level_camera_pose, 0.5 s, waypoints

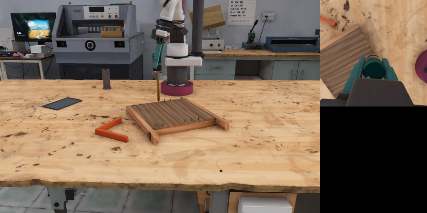R -16 191 1075, -21 98 4, 21 1 98, 35. Camera 384, 0 33 94, 100 1 0
R496548519479598504521501598035

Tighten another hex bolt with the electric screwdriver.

R496549519479598504521500598025
